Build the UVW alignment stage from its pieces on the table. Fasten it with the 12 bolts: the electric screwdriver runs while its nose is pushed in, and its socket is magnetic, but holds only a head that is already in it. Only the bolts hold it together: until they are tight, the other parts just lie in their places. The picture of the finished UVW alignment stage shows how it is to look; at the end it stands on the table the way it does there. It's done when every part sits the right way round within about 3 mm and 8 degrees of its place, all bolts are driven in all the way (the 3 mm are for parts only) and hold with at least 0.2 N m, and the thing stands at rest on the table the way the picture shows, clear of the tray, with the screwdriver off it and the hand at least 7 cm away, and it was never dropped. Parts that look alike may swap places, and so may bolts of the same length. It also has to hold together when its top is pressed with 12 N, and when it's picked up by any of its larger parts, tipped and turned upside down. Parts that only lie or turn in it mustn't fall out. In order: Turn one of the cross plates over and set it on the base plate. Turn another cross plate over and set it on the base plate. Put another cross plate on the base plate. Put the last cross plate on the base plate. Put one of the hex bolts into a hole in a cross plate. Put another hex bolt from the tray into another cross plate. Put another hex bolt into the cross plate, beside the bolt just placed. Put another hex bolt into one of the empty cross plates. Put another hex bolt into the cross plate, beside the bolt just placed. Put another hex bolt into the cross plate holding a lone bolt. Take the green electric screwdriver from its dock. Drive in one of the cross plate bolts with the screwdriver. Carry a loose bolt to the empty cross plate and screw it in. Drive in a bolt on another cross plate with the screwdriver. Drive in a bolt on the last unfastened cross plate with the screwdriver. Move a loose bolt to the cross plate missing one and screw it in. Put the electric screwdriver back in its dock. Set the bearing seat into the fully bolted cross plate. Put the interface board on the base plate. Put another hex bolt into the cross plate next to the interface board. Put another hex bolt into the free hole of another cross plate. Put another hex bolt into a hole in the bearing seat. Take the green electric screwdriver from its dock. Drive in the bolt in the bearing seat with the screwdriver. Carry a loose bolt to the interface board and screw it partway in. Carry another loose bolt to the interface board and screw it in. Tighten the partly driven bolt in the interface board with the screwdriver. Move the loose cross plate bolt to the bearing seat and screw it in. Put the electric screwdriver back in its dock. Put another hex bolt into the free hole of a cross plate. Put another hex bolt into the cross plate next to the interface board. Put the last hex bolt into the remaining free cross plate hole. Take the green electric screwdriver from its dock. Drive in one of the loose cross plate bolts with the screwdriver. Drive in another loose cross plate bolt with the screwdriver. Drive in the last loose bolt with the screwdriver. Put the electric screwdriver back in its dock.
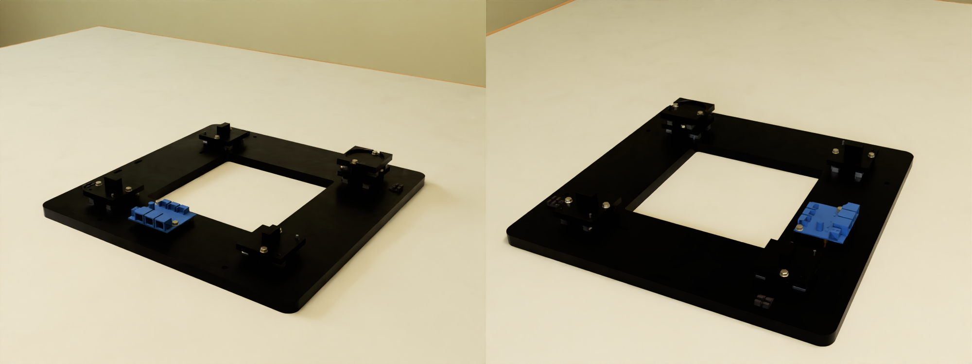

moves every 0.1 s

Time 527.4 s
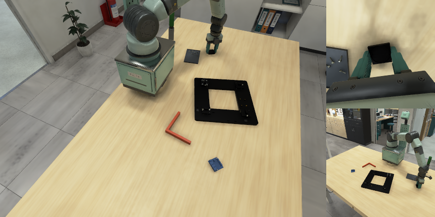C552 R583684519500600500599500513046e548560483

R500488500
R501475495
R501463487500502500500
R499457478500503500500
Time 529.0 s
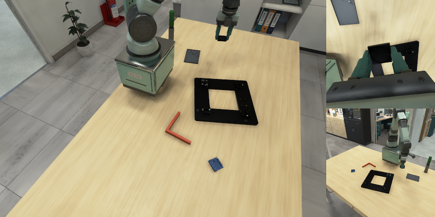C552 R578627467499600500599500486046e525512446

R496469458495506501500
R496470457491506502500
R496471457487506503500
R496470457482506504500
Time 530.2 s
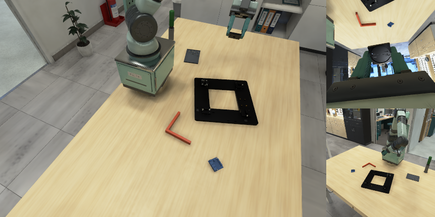C552 R573596419470564429592502462046e524511448

R498499489489501504500
R499501494494501502500
hold
hold
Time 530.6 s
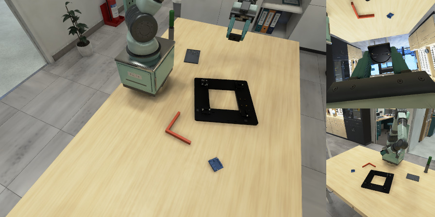C552 R572597417467558425592501461046e527514450

hold
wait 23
R500499500502498500500
R500499500504496499500
R499501501508491497500
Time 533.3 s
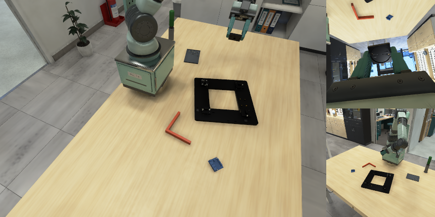C552 R572596417470560426593502464046e525513449

R498504502514486495500
R497508503518482495500
R497510504519480496500
R497512504519478498500
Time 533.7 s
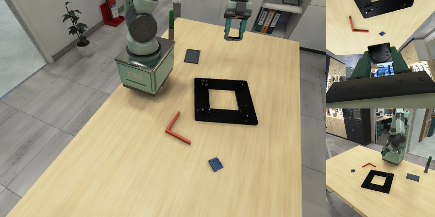C552 R571599418491577437599501487046e512505443

R497514505519477499500
R497514504518477501500
R496514504517478502500
R496514505515479503500
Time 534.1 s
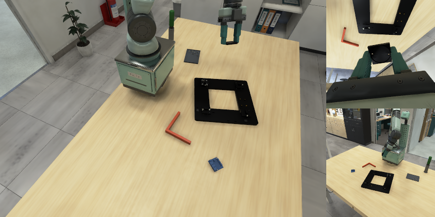C552 R570606420508591460598500521046e502501437

R497515505514479504500
R497515504512479505500
R497514503510480505500
R496514503509480505500
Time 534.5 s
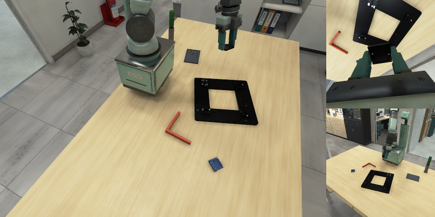C552 R569612422512597480587500550046e501500433

R497513504508479505500
R497515504508478506500
R497517504507476506500
R497518504506474506500
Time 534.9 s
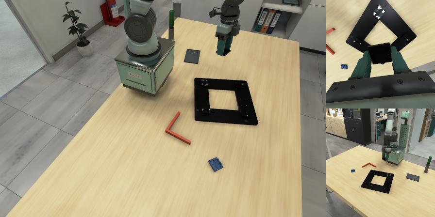C552 R567618423508600495567499575046e505502430

R496519505505472506500
R496520505503472505500
R497521505502472503500
R497522506501471501500
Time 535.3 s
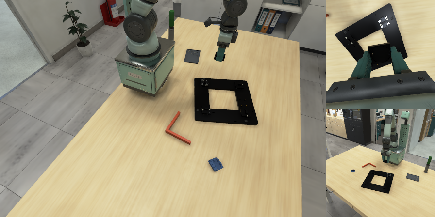C552 R566627426501600502531498595046e513505425

R496522506501471500500
R495522506501471500500
R495522506501471500500
R495522506500470500500
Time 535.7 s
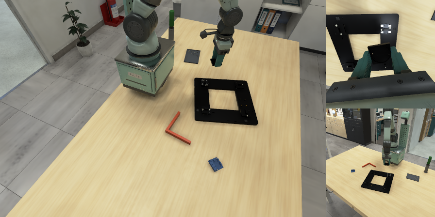C552 R564637428500600504488496599046e520509421

R496521506500472500500
R496522506501471500500
R495523506501471499500
R495524506501471499500
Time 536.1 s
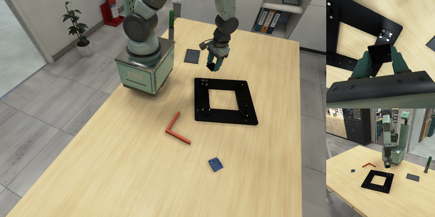C552 R562646431498600504447495585046e528515418

R496523505501472500500
R496523505501471500500
R497523506501471500500
R496524506501471500500
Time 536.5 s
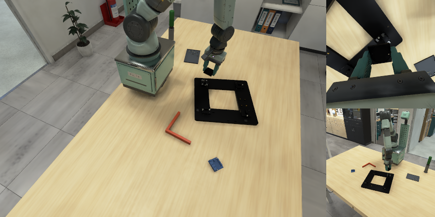C552 R561656433496600505417494555046e537522417

R497525505501472500500
R497526505501473500500
R496525504501476500500
R497522503501483500500
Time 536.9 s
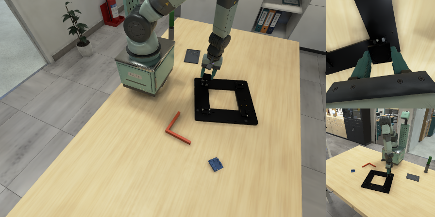C552 R559667436494600505402494518046e545530418

R498517501500491500500
R500511501500497500500
hold
R500501500
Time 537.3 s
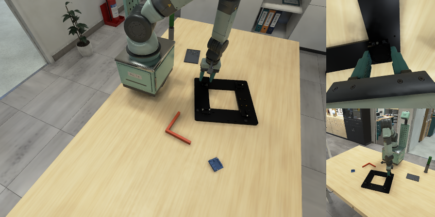C552 R559672436494600505401493510046e549534421

hold
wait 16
R500501499
R501503499
R502505499
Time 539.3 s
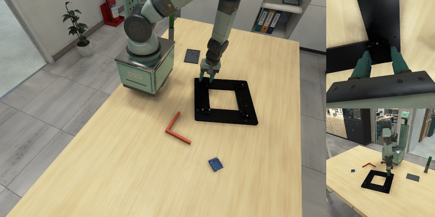C552 R559673436494600505401493510046e550535421

R501504499
R500503500
R499502500
R499501500
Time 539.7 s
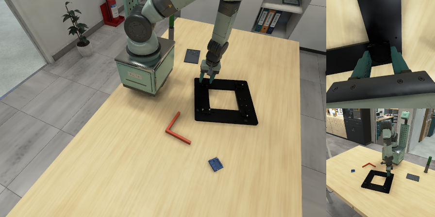C552 R559675435494600505401493510046e551536422

R498501500
R498501501
R498501501
R498501501
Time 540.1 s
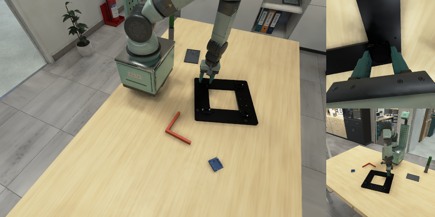C552 R559675436494600505401494510046e551536423

R499501502
R499501503
hold
R499501502500500500500
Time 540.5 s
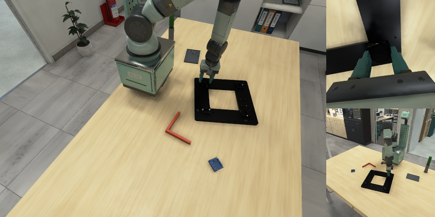C552 R559675436494600504401494510046e551536424

R499501502499500498500
R499501502498500497500
R499501501497500497500
R500501501498500497500
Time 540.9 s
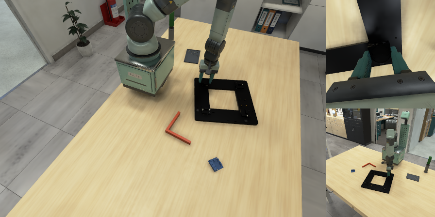C552 R559675436498600501401498511046e551535434

R501500500499499498500
R501500500
hold
hold
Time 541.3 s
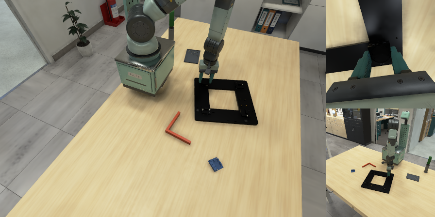C552 R559675436500600500401500510046e551535437

hold
hold
hold
hold
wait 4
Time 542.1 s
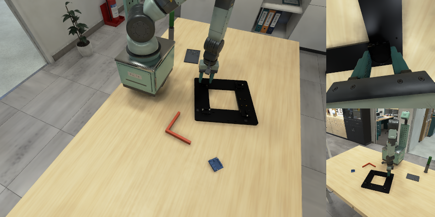C552 R559675436500600500401500510046e551535437

hold
hold
hold
hold
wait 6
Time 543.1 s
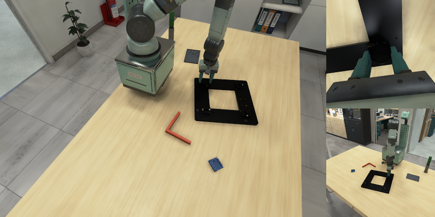C552 R559675436500600500401500510046e551535437

hold
hold
hold
hold
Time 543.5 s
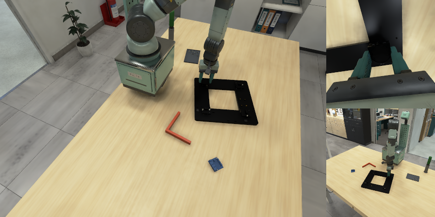C552 R559675436500600500401500510046e551535437

hold
hold
hold
hold
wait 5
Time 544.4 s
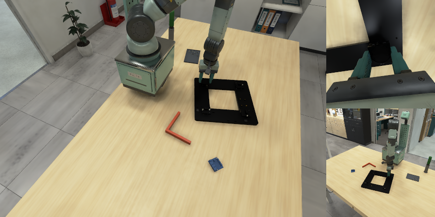C552 R559675436500600500401500510046e551535437

hold
hold
hold
hold
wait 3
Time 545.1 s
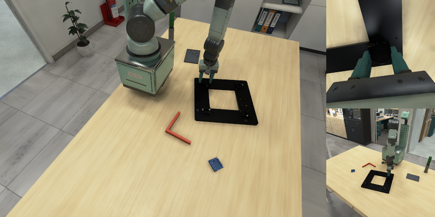C552 R559675436500600500401500510046e551535437

hold
hold
hold
hold
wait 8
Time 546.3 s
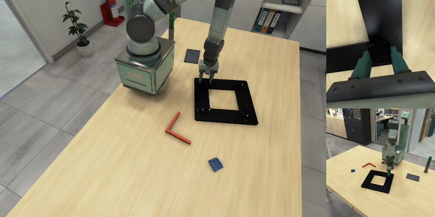C552 R559675436500600500401500510046e551535437

hold
hold
hold
hold
hold
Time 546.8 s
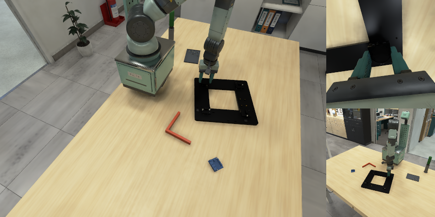C552 R559675436500600500401500510046e551535437

hold
hold
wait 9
R500501500
R500502500
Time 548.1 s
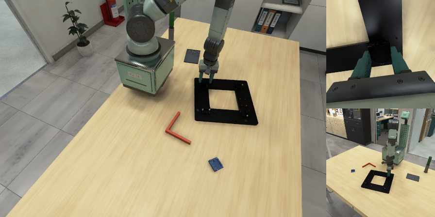C552 R559675436500600500401500510046e551535437

R500502500
R500502500500500500515
R500502500500500500510
hold
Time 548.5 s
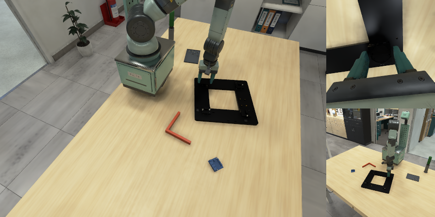C552 R559676436500600500401500510061e551536438

hold
R500499500
R500493500
R499485497500502500510
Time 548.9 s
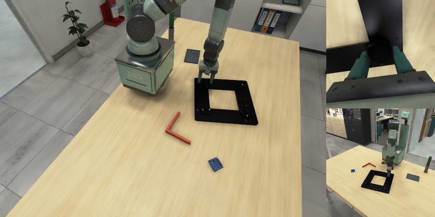C552 R559675436500600500401500510056e551535437

R499479485500510500500
R499477471500518500500
R499480462500524500500
R500485457500527500500
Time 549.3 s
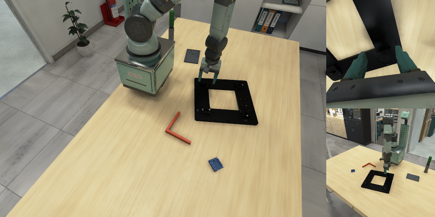C552 R558666425500600500406500533066e543527422

R500490456500528500500
R500494456500528500500
R499496455500528500500
R498497456500527500500
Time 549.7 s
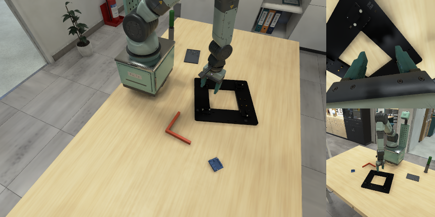C552 R558663407500600500427500568066e537525406

R499498456500528500500
R500499457500528500500
R500499457500528500500
R499499456500528500500
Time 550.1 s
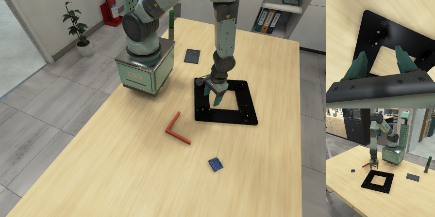C552 R557662388500600500461500592066e530526393

R500499456500528500500
R500501458500527500500
R499502457500528500500
R499502457499528500500
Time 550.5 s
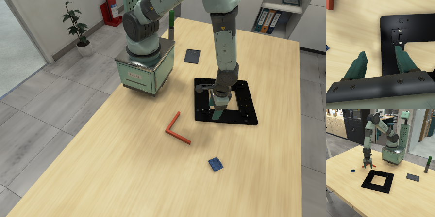C552 R557662370500600501501499600066e526529384

R499502455499528500500
R499503456500527500500e493513480
R499504456500527500500
R498504456500528500500
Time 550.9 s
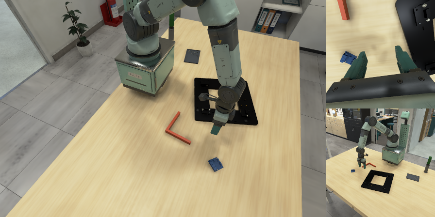C552 R556663350500600500542500591066e523535376

R498505457500528500500
R499507456499528500500
R500510456499528500500
R500513457500527500500
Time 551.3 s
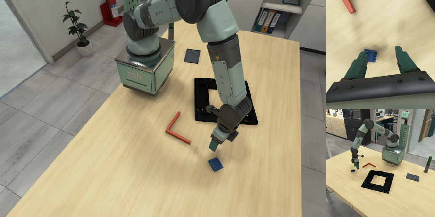C552 R555667332500600500576500565066e523543369

R499516463500524500500
R499519467499521500500
R499517479499513500500
R500513490500505499500
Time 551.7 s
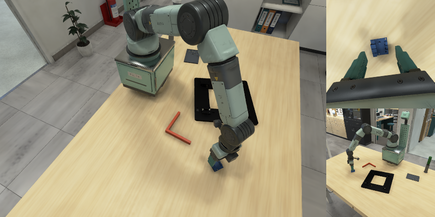C552 R554674318499600500591500541066e524554364

R500507497
R500503499499500500500
hold
R500500500500500500500
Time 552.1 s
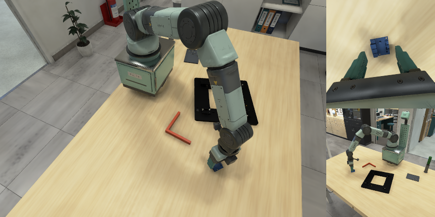C552 R554676318500600500592500540066e525556363

hold
hold
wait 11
R501505500
R501512499
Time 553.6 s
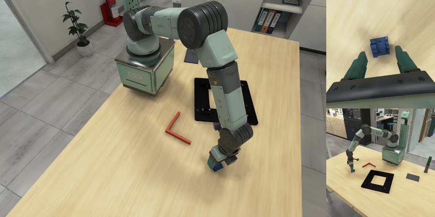C552 R555676318500600500592500540066e525556362

R500516499
R499516500
R500512500
R500509500
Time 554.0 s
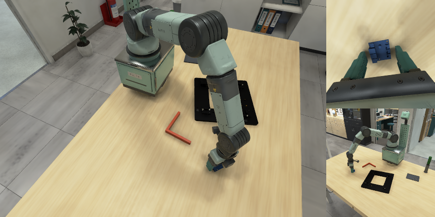C552 R554683317500600500592500540066e526561361

R500504500
hold
hold
R500500500500500500473
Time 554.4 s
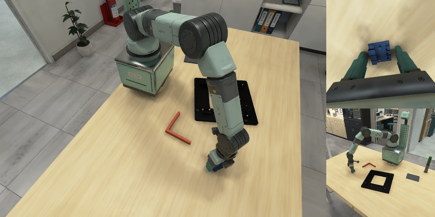C552 R554684317500600500592500540066e526562361

hold
hold
hold
hold
hold
R500500500500500500492
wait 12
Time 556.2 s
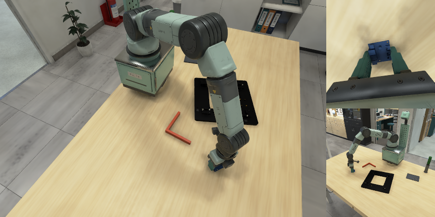C552 R554684317500600500592500540045e526562361

R500498500
R500491500
R503482502500498500500
R511472509500491500500
